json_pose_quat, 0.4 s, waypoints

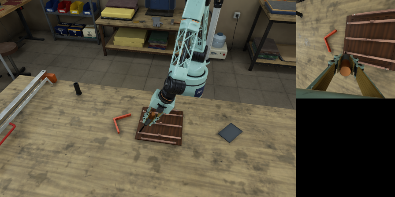R 245 -679 155, -31 -26 -91, 71 58 -40, 30. Base. Camera 856 -1169 1120, -56 45 -70, 63 78 0
{"arm": {"position": [0.245, -0.679, 0.155], "rotation": [0.084, -0.417, -0.885, 0.188], "gripper": 0.030}, "base": [0.000, 0.000, 0.000]}

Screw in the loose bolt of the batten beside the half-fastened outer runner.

{"arm": {"position": [0.250, -0.676, 0.193], "rotation": [0.079, -0.418, -0.888, 0.174], "gripper": 0.000}}
